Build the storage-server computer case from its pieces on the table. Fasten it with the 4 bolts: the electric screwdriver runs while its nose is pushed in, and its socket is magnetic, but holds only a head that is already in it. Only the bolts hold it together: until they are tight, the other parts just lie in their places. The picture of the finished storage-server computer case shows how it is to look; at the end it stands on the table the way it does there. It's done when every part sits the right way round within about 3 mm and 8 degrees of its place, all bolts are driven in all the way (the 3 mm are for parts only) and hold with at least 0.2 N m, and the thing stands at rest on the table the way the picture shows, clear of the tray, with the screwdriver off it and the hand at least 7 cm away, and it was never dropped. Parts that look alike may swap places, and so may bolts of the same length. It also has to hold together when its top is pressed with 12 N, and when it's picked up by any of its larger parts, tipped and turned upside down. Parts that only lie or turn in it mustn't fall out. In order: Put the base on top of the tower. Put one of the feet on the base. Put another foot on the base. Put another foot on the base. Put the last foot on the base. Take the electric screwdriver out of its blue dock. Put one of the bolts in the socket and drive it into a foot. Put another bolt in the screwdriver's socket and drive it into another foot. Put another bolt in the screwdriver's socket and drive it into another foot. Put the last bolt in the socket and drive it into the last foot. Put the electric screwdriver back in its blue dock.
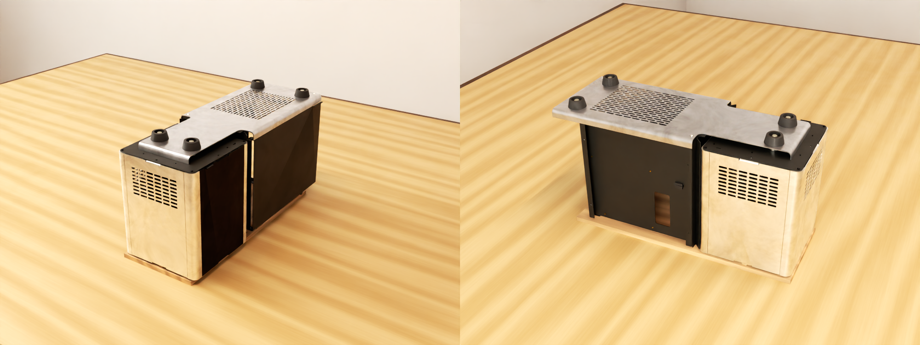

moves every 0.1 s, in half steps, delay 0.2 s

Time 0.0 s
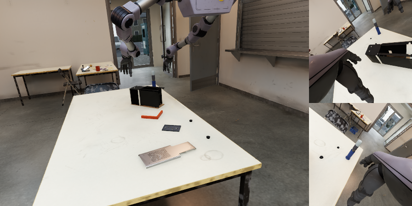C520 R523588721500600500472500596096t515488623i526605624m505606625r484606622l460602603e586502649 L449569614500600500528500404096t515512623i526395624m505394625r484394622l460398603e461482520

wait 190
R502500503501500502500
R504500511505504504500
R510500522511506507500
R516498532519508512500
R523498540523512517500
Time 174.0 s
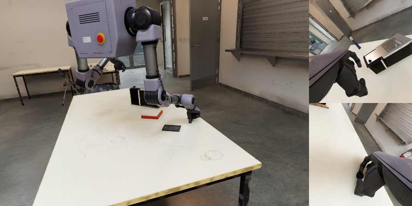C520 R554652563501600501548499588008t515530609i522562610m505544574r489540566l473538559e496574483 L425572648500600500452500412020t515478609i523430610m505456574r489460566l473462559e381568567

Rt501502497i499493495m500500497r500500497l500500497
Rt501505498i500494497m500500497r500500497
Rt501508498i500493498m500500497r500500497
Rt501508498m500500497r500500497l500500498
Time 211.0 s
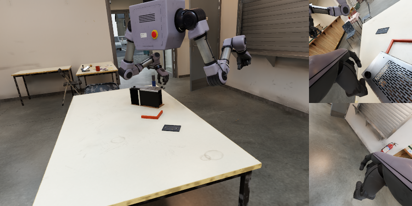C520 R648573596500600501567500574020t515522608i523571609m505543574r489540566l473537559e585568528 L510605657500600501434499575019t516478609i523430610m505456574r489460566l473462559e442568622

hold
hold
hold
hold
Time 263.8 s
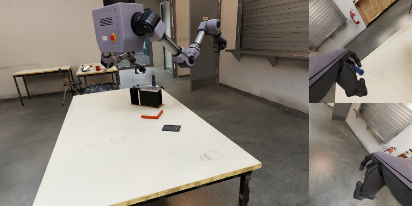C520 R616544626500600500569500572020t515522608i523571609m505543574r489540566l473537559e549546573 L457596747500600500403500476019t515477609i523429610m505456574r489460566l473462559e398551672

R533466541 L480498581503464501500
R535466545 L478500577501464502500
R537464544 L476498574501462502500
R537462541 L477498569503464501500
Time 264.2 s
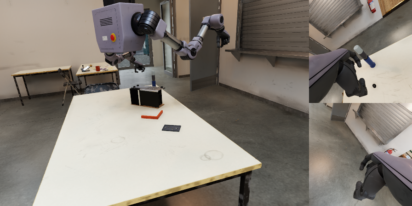C520 R624536635500600500569500572020t515522608i523571609m505543574r489540566l473537559e553534581 L454595765500600500413500450019t515477609i523429610m505456574r489460566l473462559e407546678

R530470531502502499500 L480496553503472501500
R520480519 L484496532501482502500
R509490508 L490498515
L498500504
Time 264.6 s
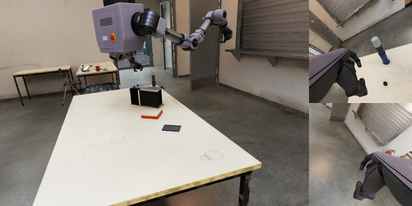C520 R632529643500600500569500572020t515522608i523571609m505543574r489540566l473537559e557521588 L449594779500600500428500431019t515477609i523429610m505456574r489460566l473462559e415539684

R500500500
hold
hold
hold
hold
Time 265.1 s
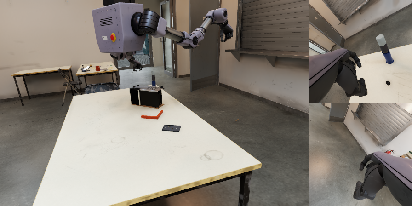C520 R633527644500600501570499572020t515522608i523571609m505543574r489540566l473537559e557518589 L448594781499600500430500428019t515477609i523429610m505456574r489460566l473462559e416537686

hold
R500504500 L500504500
R500514500 L500514500e497514499
R500526500 L500526500e497530499
R500538500 L499538498e497542499
R500544500e501542502 L500544500e497546499
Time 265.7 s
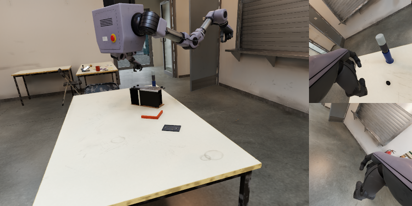C520 R633529644500600501570499572020t515522608i523571609m505543574r489540566l473537559e557519589 L448596781499600500430500428019t515477609i523429610m505456574r489460566l473462559e416538686

R500554500e500554500 L500554500e499556498
R500562500e500562500 L500562500e498564501
R500568500e501568502 L500568500e498574501
R500572500e502576503 L501570502e498582501
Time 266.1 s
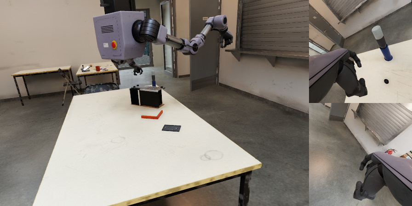C520 R633538644500600501570499572020t515522608i523571609m505543574r489540566l473537559e557529589 L448605780499600500431500428019t515477609i523429610m505456574r489460566l473462559e416548685

R500574500e505582504 L501574502e498594504
R500568500e507582508 L500572504e496598505
R500568500e508582509 L501570506e492604507
R500564500e511582512 L500564507e492610509
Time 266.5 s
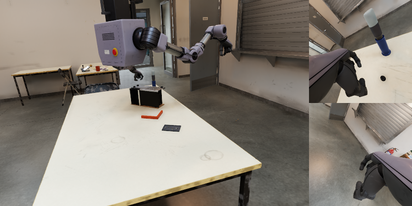C520 R633555644500600501570499572020t515522608i523571609m505543574r489540566l473537559e556542588 L448622780500600502431501428019t515477609i523429610m505456574r489460566l473462559e417559684

R501556502e512578514 L500558507e490610510
R503546501e513572515 L501548509e490606510
R503536501e513564515 L502540508e491598512
R502524499e513552515 L501528509e491586512
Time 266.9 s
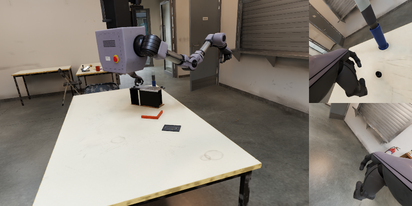C520 R633568644501600501570499572020t515522608i523571609m505543574r489540566l473537559e555555587 L448635780500600503431502427019t515477609i523429610m505456574r489460566l473462559e417569684

R501514502e513538515 L501516509e491568512
Re512524514 Le493550511
Re508514509 Le495534507
hold
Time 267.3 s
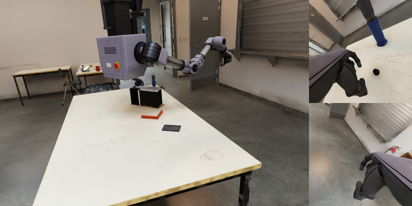C520 R633573644500600501570499572020t515522608i523571609m505543574r489540566l473537559e556562588 L448640780500600502431501428019t515477609i523429610m505456574r489460566l473462559e417579684

hold
hold
hold
hold
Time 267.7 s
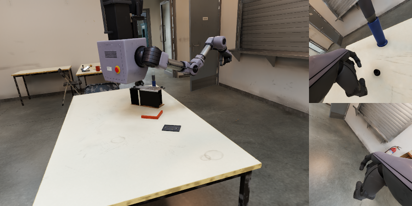C520 R633573644500600501570499572020t515522608i523571609m505543574r489540566l473537559e557564589 L448640781499600500430500428019t515477609i523429610m505456574r489460566l473462559e416583685

hold
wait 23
L505506497
L519522485
L529540474
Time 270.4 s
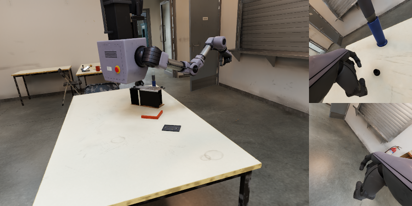C520 R633573644500600501570499572020t515522608i523571609m505543574r489540566l473537559e557564589 L448640781499600500430500428019t515477609i523429610m505456574r489460566l473462559e416583685

R501500497 L531552473
L521548481
L511528491
hold
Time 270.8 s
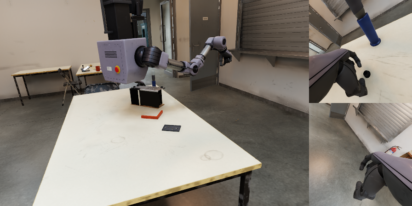C520 R633573644500600501570499572020t515522608i523571609m505543574r489540566l473537559e557564589 L453648776499600500430499428019t515477609i523429610m505456574r489460566l473462559e418587682

hold
hold
hold
hold
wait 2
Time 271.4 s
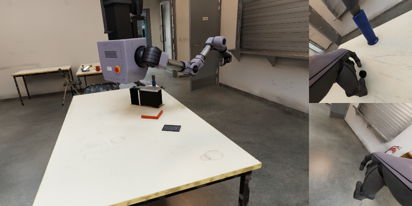C520 R633573644500600501570499572020t515522608i523571609m505543574r489540566l473537559e557564589 L454651775499600500430500428019t515477609i523429610m505456574r489460566l473462559e419588681

L500502500
L500506500
L502506499
L502506499
L500508500
L500508500
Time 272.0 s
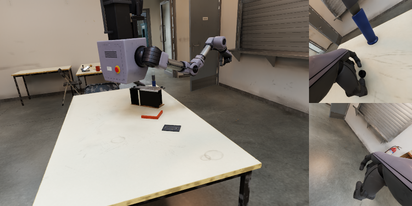C520 R633573644500600501570499572020t515522608i523571609m505543574r489540566l473537559e557564589 L454651775499600500430500428019t515477609i523429610m505456574r489460566l473462559e420588682

L499500498
hold
hold
L500500500
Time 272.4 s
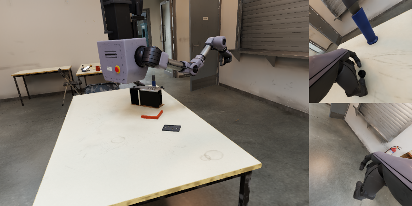C520 R633573644500600501570499572020t515522608i523571609m505543574r489540566l473537559e557564589 L454652775499600500430500428019t515477608i523430609m505456574r489460566l473462559e420588682

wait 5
Lt500498500i500501500
Lt500494500i499505500
Lt500491500i499508500
Lt500490500i499510500
Li499505500
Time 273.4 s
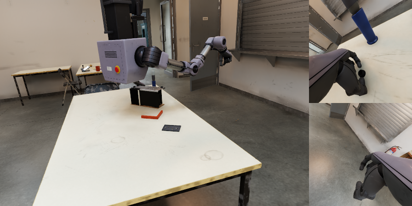C520 R633573644500600501570499572020t515522608i523571609m505543574r489540566l473537559e557564589 L454652775499600500430500428014t515474608i523433609m505456574r489460566l473462559e420588682

Lt500498500
Lt501504498i500503498m500500499
Lt501501497i500506496m500500497r500500497l500500498
Lt501498497i499508496
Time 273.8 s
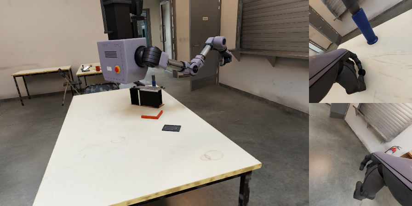C520 R633573644500600501570499572020t515522608i523571609m505543574r489540566l473537559e557564589 L454652775499600500430500428006t515468609i522438610m505456574r489460566l473462559e420588682

Lt501495498i500505498m500500497r500500497l500500497
Lt501492498i500507498m500500497r500500497
Lt501491498m500500497l500500498
Lt501491497i500508497m500500497r500500497l500500498
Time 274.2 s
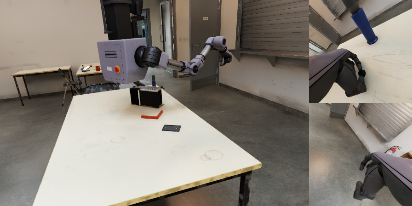C520 R633573644500600501570499572020t515522608i523571609m505543574r489540566l473537559e557564589 L454652775499600500430500428008t516471608i522440609m505456571r489460562l473462557e420588682

Lt501491497i499509497m500500497r500499497l500500498
Li499509496m500500497l500499498
Lm500500497r500499498l500499498
Lm500500497r500499498l500499498
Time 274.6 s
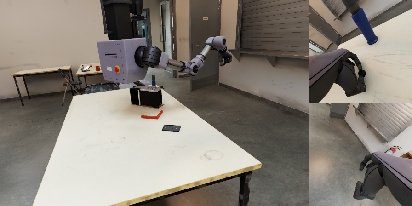C520 R633573644500600501570499572020t515522608i523571609m505543574r489540566l473537559e557564589 L454652775499600500430500428007t515471608i522441610m505456567r488459559l473462554e420588682

Lm500499498l500499498
Lm500499498r500499499
Lr500499499l500499499
hold
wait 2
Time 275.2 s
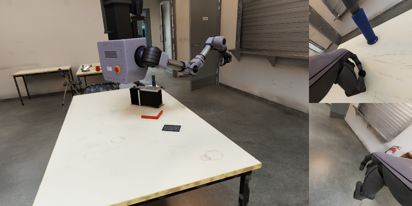C520 R633573644500600501570499572020t515522608i523571609m505543574r489540566l473537559e557564589 L454652775499600500430500428008t514471609i522441610m505455563r488457556l472460551e420588682

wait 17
Li499509495
hold
hold
R500498500 L499500498
R500492500 L499492498e499494498
R500480500 L500480500e500480500
R500468500e500468500 L501466502e500466500
R500456500e500458500 L501456502e500456500
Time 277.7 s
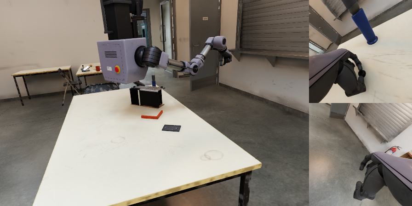C520 R633572644500600501570499572020t515522608i523571609m505543574r489540566l473537559e557563589 L454651775499600500430499428008t514471609i522441610m505455562r488457556l472460551e419588681

R500450500e499448498 L500450500e500446500
R500442500e500440500 L500442500e502438499
R500434500e499432498 L500432500e502428499
R500432500e498428497 L500430500e502420499
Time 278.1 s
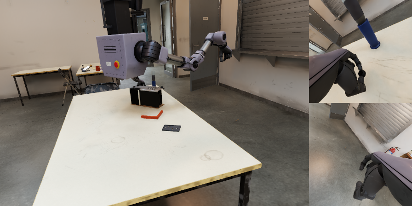C520 R633563644500600501570499572020t515522608i523571609m505543574r489540566l473537559e557555589 L454643775499600500430499428008t514471609i522441610m505455562r488457556l472460551e419579681

R500428500e495420496 L499428498e503410498
R500428500e494418494 L499428498t503491497e506400494
R500432500e493418492 L500430496e506394494
R498434501e491420489 L500432496e507390492
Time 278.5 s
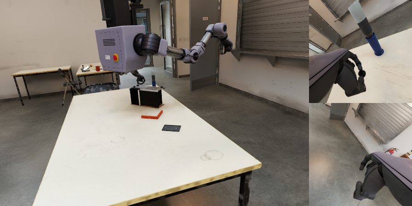C520 R633549644500600501570500572020t515522608i523571609m505543574r489540566l473537559e558541590 L454628775499600499430498429008t514471609i522441610m505455562r488457556l472460551e419568682

R497440499e489422488 L499438494e508386491
R499450498e488430486 L499448494e510388490
R499460498e489438485 L498458492e511396487
R499470498e488448486 L499470491e511406487
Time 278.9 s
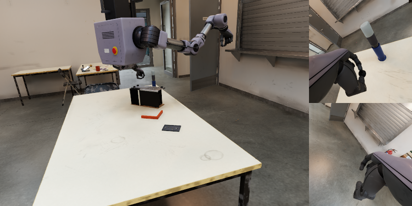C520 R633534644499600500570500572020t515522608i523571609m505543574r489540566l473537559e559528591 L454613776499600498430497429008t516471609i522441610m505455562r488457556l472460551e418558683

R498482501e488462486 L500482493e511422487
Re489476488 L499492494t501491496e510438490
R499500498e491484489 Le507456492
R499502498 Le503474494
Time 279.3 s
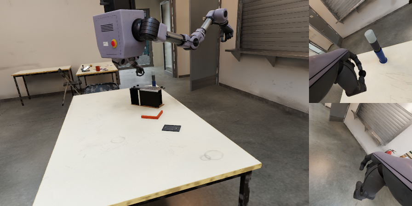C520 R633527644500600501570500572020t515522608i523571609m505543574r489540566l473537559e558520590 L454606776499600498430498429008t516471609i522441610m505455562r488457556l472460551e419548682

hold
hold
hold
hold
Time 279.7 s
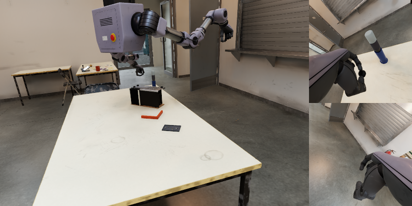C520 R633528644500600501570499572020t515522608i523571609m505543574r489540566l473537559e557519589 L454606775499600500430500428008t515471609i522441610m505455562r488457556l472460551e420542682

hold
hold
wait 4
L499496494500496500500t502493498i499508496
L496490481500490500500t502494498i500507496
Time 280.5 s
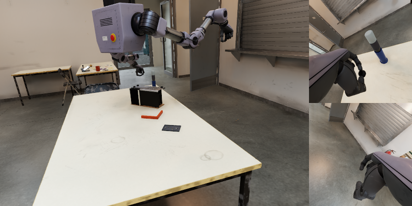C520 R633527644500600501570499572020t515522608i523571609m505543574r489540566l473537559e557519589 L454606775499600500430500428008t515471609i522441610m505455562r488457556l472460551e420543681

L490488459500482500500t502495498i500506497
L485486437500474500500t501495498
L480484421500468500500t501496498i500505497m500500501r500500501
L478484413500464500500
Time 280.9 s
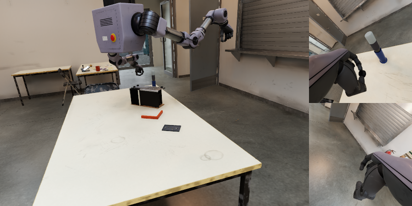C520 R633527644500600501570499572020t515522608i523571609m505543574r489540566l473537559e557519589 L453604771499600500436500423008t515471609i522441610m505455562r488457556l472460551e414549676

L479484411499462498500r500501501l500500501
L482486416499464498500t501496499i500504498m500500501r500501501
L482488416499464498500m500500502l500501501
L481494414500464500500r500500501
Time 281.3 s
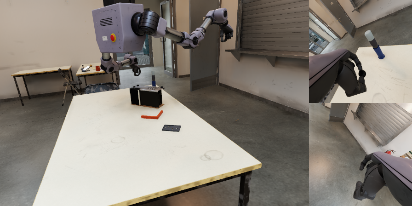C520 R633527644500600501570500572020t515522608i523571609m505543574r489540566l473537559e557518589 L449601754499600501457500410008t515472609i522441610m505455563r488457556l472460551e398559661

L480496412498464501500
L481494414498466501500r500500501l500500501
L479494415498464501500
L478496418498464501500
